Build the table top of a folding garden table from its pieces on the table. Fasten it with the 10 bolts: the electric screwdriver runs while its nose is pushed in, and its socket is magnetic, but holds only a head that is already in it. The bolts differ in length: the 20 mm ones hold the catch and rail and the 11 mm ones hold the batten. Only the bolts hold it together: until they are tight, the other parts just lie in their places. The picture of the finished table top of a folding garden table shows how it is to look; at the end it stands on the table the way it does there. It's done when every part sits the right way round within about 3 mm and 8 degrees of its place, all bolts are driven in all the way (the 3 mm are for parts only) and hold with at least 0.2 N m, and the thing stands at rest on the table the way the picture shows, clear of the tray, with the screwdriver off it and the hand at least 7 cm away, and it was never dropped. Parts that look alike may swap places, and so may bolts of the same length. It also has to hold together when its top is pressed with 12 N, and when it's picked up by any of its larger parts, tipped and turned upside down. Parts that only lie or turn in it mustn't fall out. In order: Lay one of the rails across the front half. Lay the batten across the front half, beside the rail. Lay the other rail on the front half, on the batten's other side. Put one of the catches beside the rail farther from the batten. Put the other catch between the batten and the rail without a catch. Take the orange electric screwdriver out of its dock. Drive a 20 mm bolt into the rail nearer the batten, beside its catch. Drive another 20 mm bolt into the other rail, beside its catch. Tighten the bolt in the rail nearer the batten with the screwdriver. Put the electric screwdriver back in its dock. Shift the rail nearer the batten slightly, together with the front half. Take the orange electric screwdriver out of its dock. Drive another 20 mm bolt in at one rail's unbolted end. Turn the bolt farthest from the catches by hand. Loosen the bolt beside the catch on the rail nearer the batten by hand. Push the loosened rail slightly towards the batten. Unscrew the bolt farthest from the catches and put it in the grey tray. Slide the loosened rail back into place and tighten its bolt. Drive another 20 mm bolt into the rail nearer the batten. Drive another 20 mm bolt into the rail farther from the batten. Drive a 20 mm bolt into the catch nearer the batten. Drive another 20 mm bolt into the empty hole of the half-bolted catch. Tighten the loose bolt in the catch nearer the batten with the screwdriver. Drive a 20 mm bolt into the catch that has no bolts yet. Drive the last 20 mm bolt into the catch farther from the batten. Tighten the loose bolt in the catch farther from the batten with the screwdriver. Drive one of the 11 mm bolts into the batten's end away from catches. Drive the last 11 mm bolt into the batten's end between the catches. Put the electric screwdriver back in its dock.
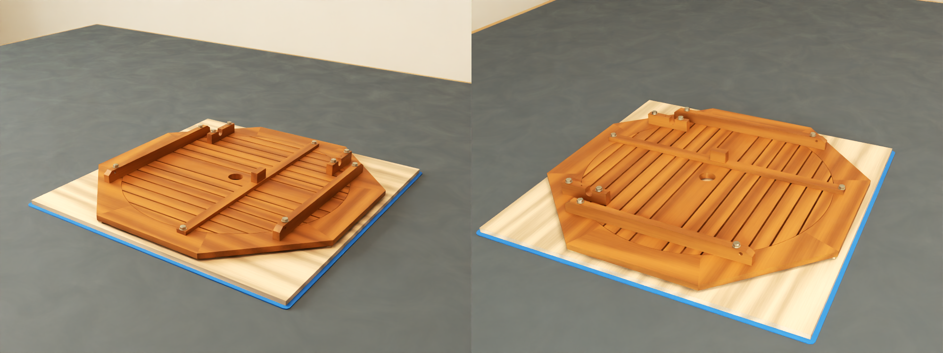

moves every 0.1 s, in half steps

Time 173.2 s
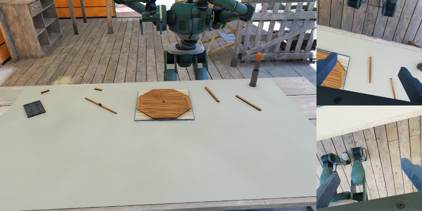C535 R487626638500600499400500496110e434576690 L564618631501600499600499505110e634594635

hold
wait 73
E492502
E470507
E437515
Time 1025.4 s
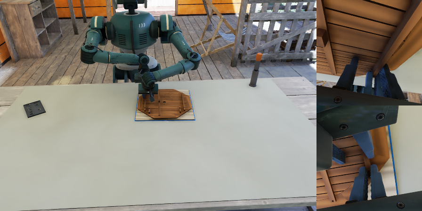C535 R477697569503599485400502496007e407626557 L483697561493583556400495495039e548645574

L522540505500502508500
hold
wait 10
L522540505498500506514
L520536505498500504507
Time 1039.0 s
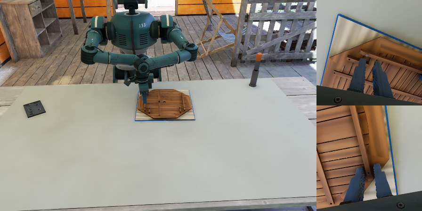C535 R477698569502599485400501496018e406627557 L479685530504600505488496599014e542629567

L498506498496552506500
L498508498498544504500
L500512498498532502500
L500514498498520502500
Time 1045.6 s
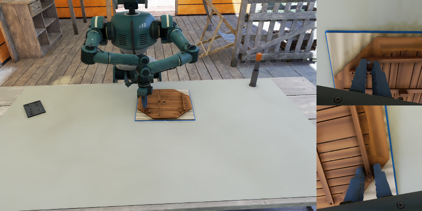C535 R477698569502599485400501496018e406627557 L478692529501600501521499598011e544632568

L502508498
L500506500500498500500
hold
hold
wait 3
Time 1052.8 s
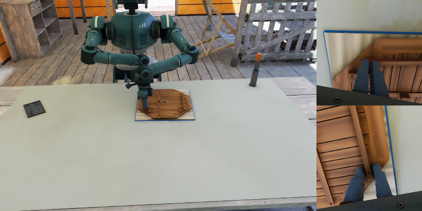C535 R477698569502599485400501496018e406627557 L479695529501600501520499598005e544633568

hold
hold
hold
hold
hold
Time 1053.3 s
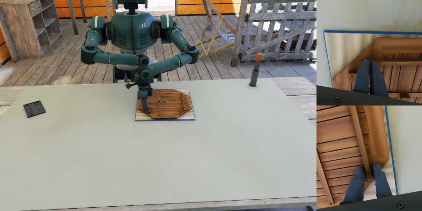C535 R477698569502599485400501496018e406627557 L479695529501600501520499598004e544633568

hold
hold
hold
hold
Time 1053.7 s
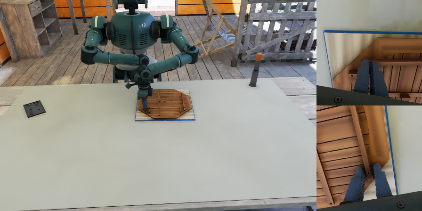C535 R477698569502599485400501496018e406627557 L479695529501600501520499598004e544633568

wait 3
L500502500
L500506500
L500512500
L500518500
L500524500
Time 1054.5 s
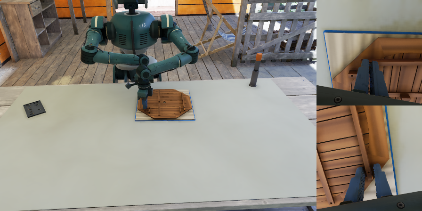C535 R477698569502599485400501496018e406627557 L478695529501600501520499598004e544633568

L500530500
L500534500
L500538500
L500540500
hold
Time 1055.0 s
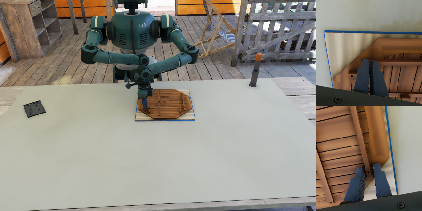C535 R477698569502599485400501496018e406627557 L478695529501600500520499598004e544633568

hold
L500542500
hold
L500540500
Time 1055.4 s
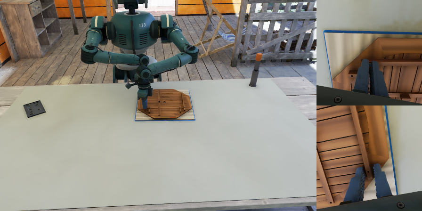C535 R477698569502599485400501496018e406627557 L478695529501600500520500598004e544633568

hold
hold
hold
hold
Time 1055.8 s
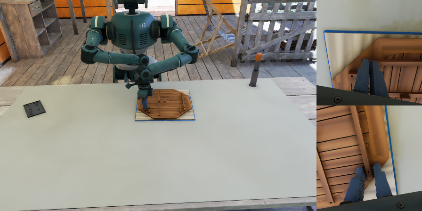C535 R477698569502599485400501496018e406627557 L478695529501600500520499598004e544633568

hold
hold
hold
Le498526506
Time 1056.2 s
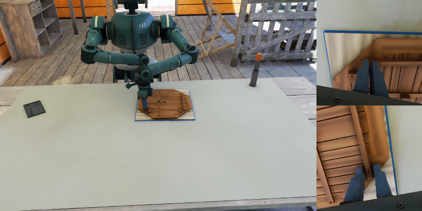C535 R477698569502599485400501496018e406627557 L478695529501600500520499598004e544633568

hold
hold
L500542500502496500500
L500542500502492500500
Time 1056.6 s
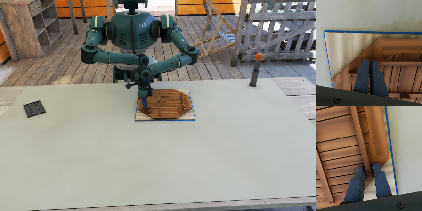C535 R477698569502599485400501496018e406627557 L478695529501600500519499598004e544634568

L500544500502488500500
L500544500502490500500
L500544500502494500500
L500542500
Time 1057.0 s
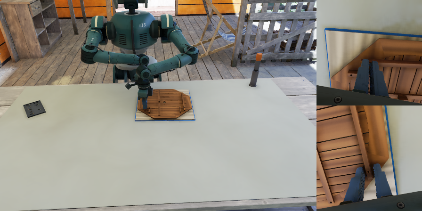C535 R477698569502599485400501496018e406627557 L479695529501600500514499599004e544635568

hold
L500544500
hold
hold
hold
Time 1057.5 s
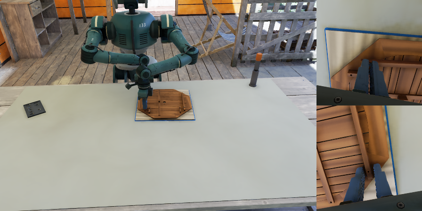C535 R477698569502599485400501496018e406627557 L479695529501600500514499599004e543635568

hold
hold
hold
L500544500502494500500
L500542500502490500500
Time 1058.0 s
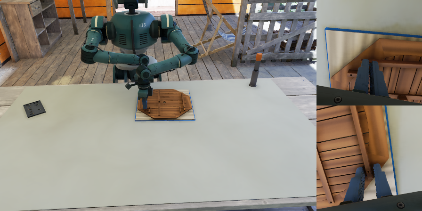C535 R477698569502599485400501496018e406627557 L479695529501600500513499599004e543635568

L500544500502490500500
L500544500502490500500
L500544500502490500500
hold
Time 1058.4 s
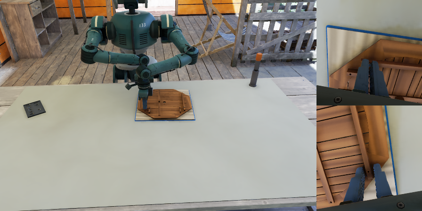C535 R477698569502599485400501496018e406627557 L479695529501600501507499600004e543635568

hold
hold
hold
hold
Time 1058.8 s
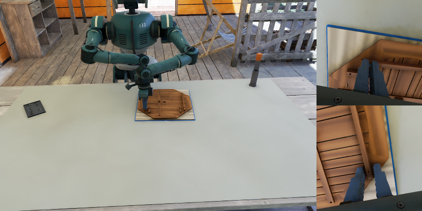C535 R477698569502599485400501496018e406627557 L479695529501600501507499600004e543635568

hold
hold
hold
hold
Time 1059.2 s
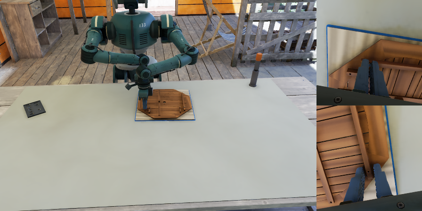C535 R477698569502599485400501496018e406627557 L479695529501600501507499600004e543635568

hold
L500544500500494500500
L500544500500490500500
L500544500502488500500
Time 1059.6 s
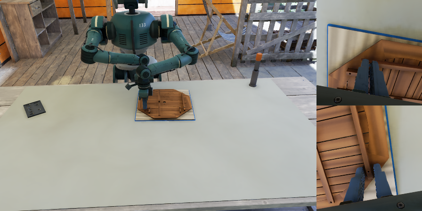C535 R477698569502599485400501496018e406627557 L479695529501600500504500600005e544635568

L500542500502490500500
L500544500502492500500
hold
hold
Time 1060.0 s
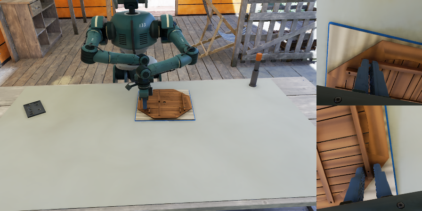C535 R477698569502599485400501496018e406627557 L479695529501600500500500600005e544635568

hold
hold
hold
hold
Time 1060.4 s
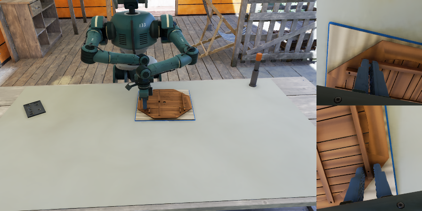C535 R477698569502599485400501496018e406627557 L479695529501600500500500600005e544635568

hold
hold
hold
L502544500502496500500
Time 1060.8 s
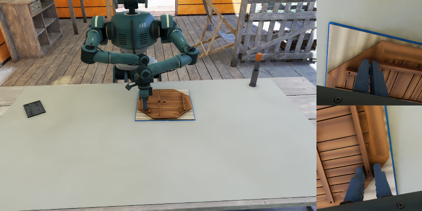C535 R477698569502599485400501496018e406627557 L479695529501600500500500600005e544635568

L502544500502494500500
L502544500502490500500
L502544500502488500500
L502544500502490500500
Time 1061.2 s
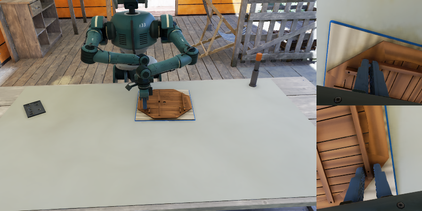C535 R477698569502599485400501496018e406627557 L479695529501600500495500600005e544635568

hold
L502544500502496500500
hold
hold
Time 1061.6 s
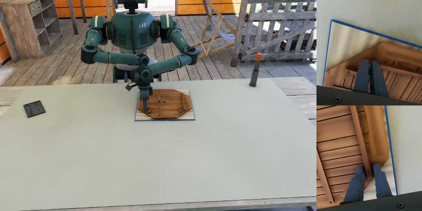C535 R477698569502599485400501496018e406627557 L479695529501600500493500600005e544635568

hold
hold
hold
hold
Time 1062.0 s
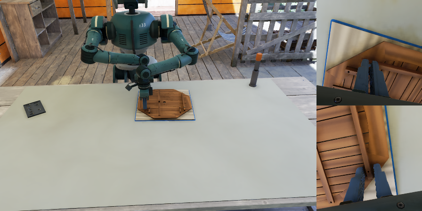C535 R477698569502599485400501496018e406627557 L479695529501600500493500600005e544635568

hold
hold
hold
hold
hold
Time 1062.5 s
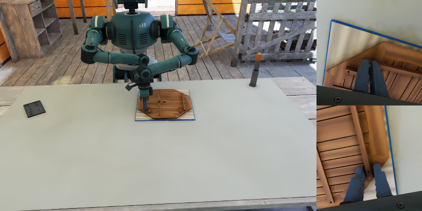C535 R477698569502599485400501496018e406627557 L479695529501600500493500600005e544635568

hold
hold
hold
hold
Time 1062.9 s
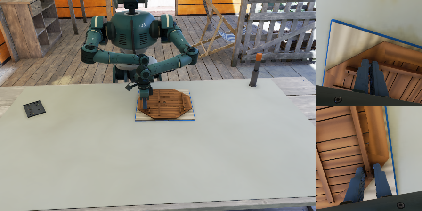C535 R477698569502599485400501496018e406627557 L479695529501600500493500600005e544635568

hold
hold
hold
hold
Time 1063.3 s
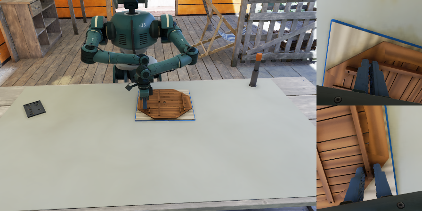C535 R477698569502599485400501496018e406627557 L479695529501600500493500600005e544635568

hold
hold
hold
hold
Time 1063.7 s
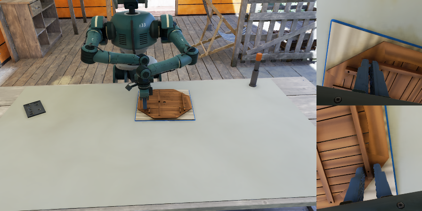C535 R477698569502599485400501496018e406627557 L479695529501600500493500600005e544635568

hold
hold
hold
hold
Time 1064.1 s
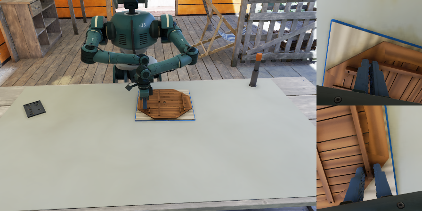C535 R477698569502599485400501496018e406627557 L479695529501600500493500600005e544635568

hold
hold
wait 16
L502544500502504500500
L502546500502512500500
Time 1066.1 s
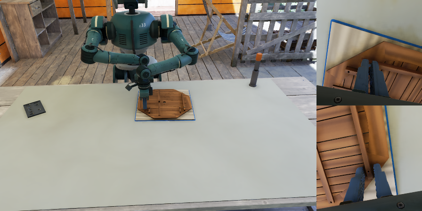C535 R477698569502599485400501496018e406627557 L479695529501600500494500600005e544635568

L502546500502520500500
L502548500502524500500
L502548500502524498500
L502548500502522498500
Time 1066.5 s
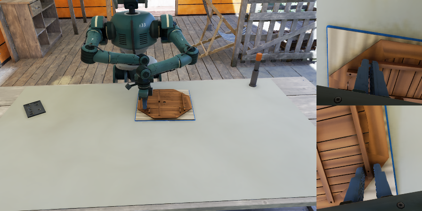C535 R477698569502599485400501496018e406627557 L478695529501600500509500600004e544635568

L502548500502516498500
hold
hold
hold
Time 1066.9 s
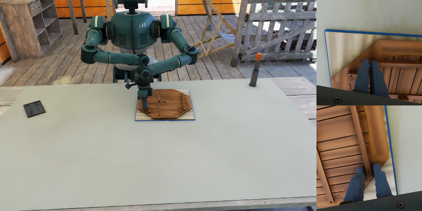C535 R477698569502599485400501496018e406627557 L478695529501600500516500599004e543635568

hold
hold
hold
hold
hold
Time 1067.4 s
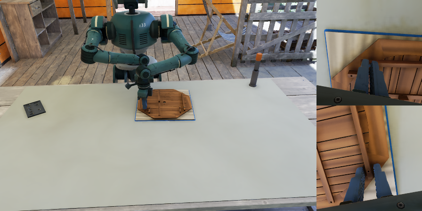C535 R477698569502599485400501496018e406627557 L478695529501600500516500599004e543635568

hold
hold
hold
hold
hold
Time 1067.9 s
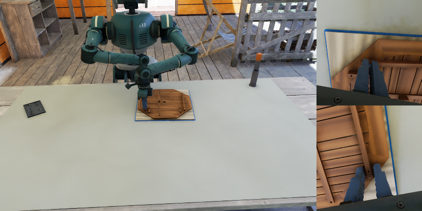C535 R477698569502599485400501496018e406627557 L478695529501600500516500599004e543635568

hold
hold
hold
hold
